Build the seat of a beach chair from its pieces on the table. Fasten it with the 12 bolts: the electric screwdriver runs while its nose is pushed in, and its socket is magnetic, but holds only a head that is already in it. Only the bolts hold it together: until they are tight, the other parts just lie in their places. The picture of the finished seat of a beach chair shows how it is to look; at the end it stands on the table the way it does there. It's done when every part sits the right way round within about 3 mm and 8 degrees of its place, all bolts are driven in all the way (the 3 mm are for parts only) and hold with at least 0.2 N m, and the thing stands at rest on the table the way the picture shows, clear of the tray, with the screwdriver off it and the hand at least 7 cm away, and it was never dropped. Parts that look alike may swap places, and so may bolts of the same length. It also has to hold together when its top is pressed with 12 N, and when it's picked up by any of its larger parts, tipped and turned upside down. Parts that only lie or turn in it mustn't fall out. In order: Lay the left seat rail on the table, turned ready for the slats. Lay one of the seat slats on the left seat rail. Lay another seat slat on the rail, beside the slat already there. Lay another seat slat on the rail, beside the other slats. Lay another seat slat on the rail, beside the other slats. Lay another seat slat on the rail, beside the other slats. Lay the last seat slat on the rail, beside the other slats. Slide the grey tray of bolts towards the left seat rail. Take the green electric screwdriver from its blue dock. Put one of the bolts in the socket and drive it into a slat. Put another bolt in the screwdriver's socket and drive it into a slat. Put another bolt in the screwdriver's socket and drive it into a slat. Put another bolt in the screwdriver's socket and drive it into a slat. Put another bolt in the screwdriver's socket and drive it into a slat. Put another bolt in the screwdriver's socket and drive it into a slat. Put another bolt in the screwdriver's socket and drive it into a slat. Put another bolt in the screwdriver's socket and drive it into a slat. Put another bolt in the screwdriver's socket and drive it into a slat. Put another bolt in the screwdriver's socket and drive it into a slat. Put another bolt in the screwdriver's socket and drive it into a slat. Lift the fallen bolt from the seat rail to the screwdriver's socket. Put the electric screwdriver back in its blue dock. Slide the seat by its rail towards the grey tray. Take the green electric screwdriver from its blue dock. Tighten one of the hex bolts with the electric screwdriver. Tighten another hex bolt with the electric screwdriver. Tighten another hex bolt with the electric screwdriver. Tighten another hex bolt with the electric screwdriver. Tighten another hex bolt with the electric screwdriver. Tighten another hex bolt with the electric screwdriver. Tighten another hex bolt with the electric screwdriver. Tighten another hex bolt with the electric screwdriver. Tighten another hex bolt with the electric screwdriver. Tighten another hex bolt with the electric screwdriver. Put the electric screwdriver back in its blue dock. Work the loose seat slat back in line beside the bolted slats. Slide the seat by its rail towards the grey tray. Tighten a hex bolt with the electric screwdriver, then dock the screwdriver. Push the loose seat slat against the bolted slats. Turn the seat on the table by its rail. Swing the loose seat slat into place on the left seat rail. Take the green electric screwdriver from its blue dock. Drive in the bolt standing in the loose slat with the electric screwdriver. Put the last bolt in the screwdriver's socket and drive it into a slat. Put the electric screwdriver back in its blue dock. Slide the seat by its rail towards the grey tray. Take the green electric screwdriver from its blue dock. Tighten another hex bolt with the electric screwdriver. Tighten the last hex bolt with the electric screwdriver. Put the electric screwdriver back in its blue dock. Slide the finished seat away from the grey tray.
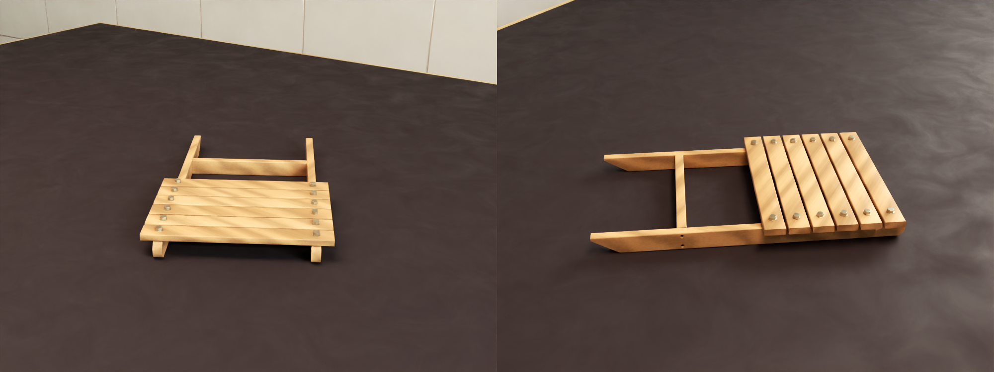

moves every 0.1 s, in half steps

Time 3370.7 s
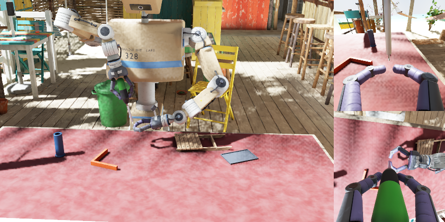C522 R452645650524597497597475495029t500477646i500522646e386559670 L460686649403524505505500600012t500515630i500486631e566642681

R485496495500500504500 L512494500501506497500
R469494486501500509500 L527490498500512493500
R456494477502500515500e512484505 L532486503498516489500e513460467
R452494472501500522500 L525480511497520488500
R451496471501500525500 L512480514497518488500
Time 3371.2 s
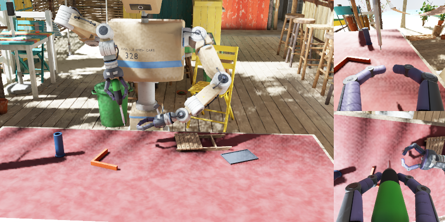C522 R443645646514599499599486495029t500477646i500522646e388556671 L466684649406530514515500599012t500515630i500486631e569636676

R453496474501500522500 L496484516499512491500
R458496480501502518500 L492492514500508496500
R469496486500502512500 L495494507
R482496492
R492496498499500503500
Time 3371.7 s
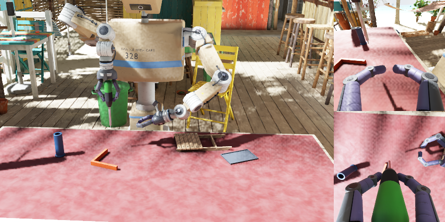C522 R434645640501600500600499494029t500477646i500522646e391555671 L465682652408534520521500598012t500515630i500486631e568633673

L499498503
hold
hold
hold
B500504502
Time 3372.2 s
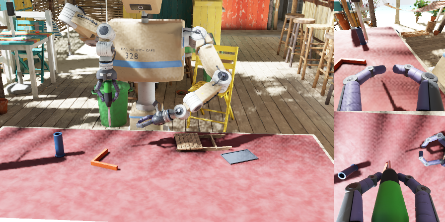C522 R434645640500600500600500494029t500477646i500522646e392555671 L465682652408534520522500598012t500515630i500486631e568633673

B501514507
B502525514
B502536520
B503547525
R505494504 B503554529
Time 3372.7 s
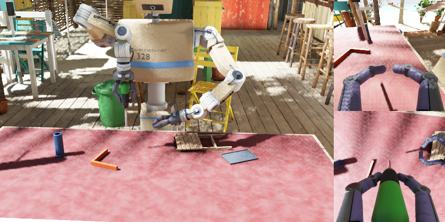C522 R454646636501600500600499500029t500477646i500522646e411555665 L485682650407534515516500599012t500515630i500486631e587633677

B503560533
B503567536
B503568537
B503568537
B503567536
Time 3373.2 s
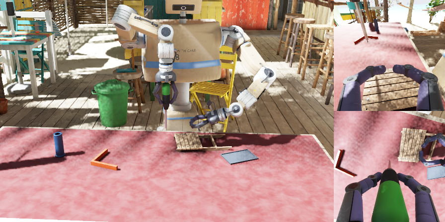C522 R505645632500600500599500514029t500477646i500522646e454555655 L534682650406534502502500600012t500515630i500486631e627633690

B503562534
B503556531
B503547526
B502537520
B502527514
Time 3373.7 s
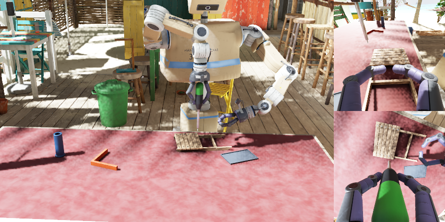C522 R540645634500600500597500523029t500477646i500522646e488555651 L567682654406534493493500600012t500515630i500486631e657633703

B501516508
hold
hold
hold
hold
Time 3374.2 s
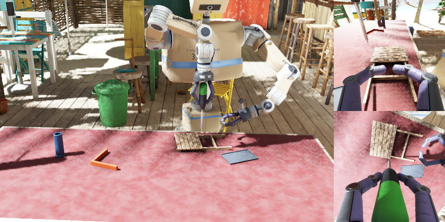C522 R543645634501600500597499524029t500477646i500522646e494555651 L570682654406534492492500600012t500515630i500486631e662633706

hold
hold
hold
hold
hold
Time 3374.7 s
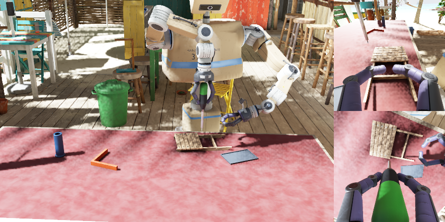C522 R543645634501600500597500524029t500477646i500522646e494555651 L570682654406534492492500600012t500515630i500486631e662633706

hold
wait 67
R499504503 L494506501
R498520504 L482528501
R495534503 L472546500
R495544503 L469554499
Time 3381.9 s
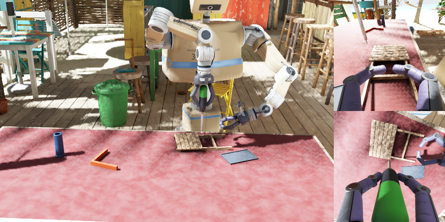C522 R543650634500600500597500524029t500477646i500522646e494558649 L567688654406534492492500600012t500515630i500486631e657636704

R497546502 L472550500
R498544504 L478542499
R498538504 L485528502499498498500
R499528503
R501518502
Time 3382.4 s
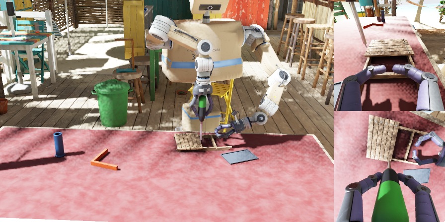C522 R542662634500600500597500524029t500477646i500522646e496565646 L562698654406534492491500600012t500515630i500486631e650639703

hold
hold
L498498501
hold
hold
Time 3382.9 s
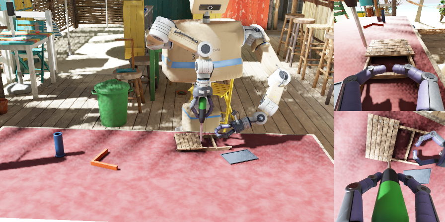C522 R543663634500600500597500524029t500477646i500522646e496566646 L562698654406534492491500600012t500515630i500486631e649639703

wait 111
R499502505
R498510508
R498512508
R499510505
R500504504
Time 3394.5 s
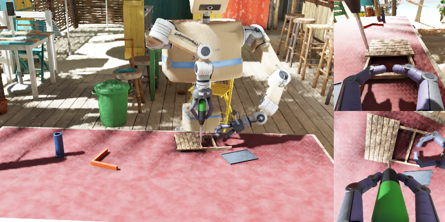C522 R542665635500600500597500524029t500477646i500522646e496568646 L562698654406534492491500600012t500515630i500486631e649639703

R499500503
R499498503
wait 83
R498496501
hold
R498498501
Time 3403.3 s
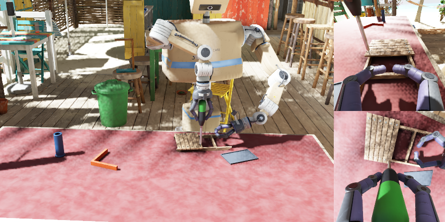C522 R542667635500600500597500524029t500477646i500522646e496569645 L562698654406534492491500600012t500515630i500486631e649639703

hold
R501498502
R502498503
hold
R499498503
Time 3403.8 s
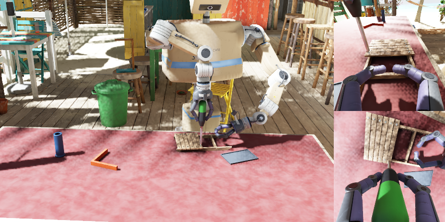C522 R543667635500600500597500524029t500477646i500522646e497569645 L562698654406534492491500600012t500515630i500486631e649639703

R499498503
R499498503
hold
hold
hold
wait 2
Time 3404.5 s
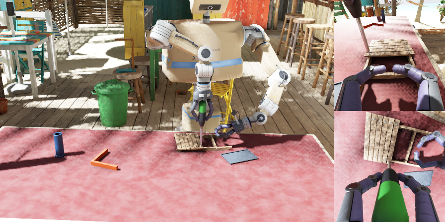C522 R543668635500600500597500524029t500477646i500522646e497569645 L562698654406534492491500600012t500515630i500486631e649639703

hold
R499496503
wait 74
R497496502
hold
R498498501
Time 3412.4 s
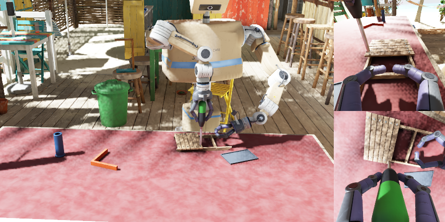C522 R543668635500600500597500524029t500477646i500522646e496570645 L562698654406534492491500600012t500515630i500486631e649639703

R499498503
hold
R499496503
hold
hold
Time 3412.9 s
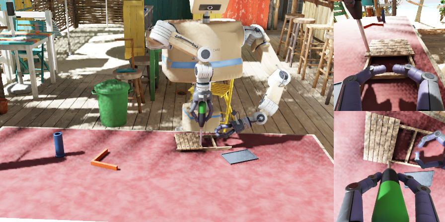C522 R543668635500600500597500524029t500477646i500522646e497570645 L562698654406534492491500600012t500515630i500486631e649639703

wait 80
R499496503
R499498503
hold
R501498502
R501498502
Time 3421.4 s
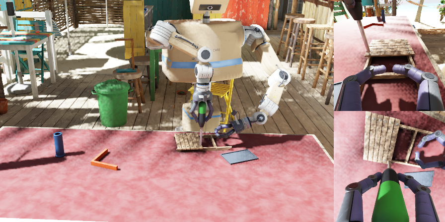C522 R543669635500600500597500524029t500477646i500522646e497570645 L562698654406534492491500600012t500515630i500486631e649639703

R499498503
R499498503
R498498504
hold
R499498503
